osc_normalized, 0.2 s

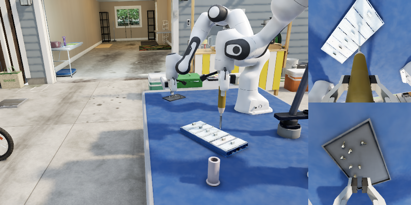R 490 -668 803, 0 0 -100, -6 100 0, 8. L 331 -36 985, 0 -1 -100, -27 -96 1, 35. Camera 710 1047 1322, -5 -94 -33, -100 6 -3

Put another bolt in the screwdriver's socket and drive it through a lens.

[0.000, 0.000, 0.000, 0.000, 0.000, 0.000, 0.78, -0.001, 0.001, -0.030, 0.000, 0.000, 0.000, 0.38]
